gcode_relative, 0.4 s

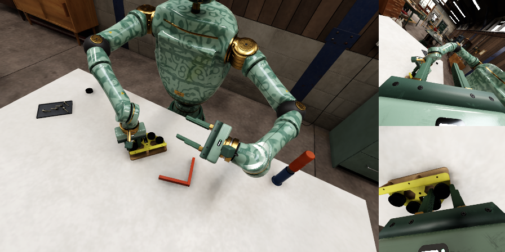R 535 -16 44, 0 0 -100, 76 -65 0, 37. L 540 206 321, 1 -100 0, -87 -1 50, 50. Base. Camera 852 313 711, -63 -19 -75, -44 89 14

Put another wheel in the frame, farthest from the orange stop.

T1 G91 G1 X0.0 Y-0.5 Z-4.3 A0.0 B0.0 C0.0 S24.9
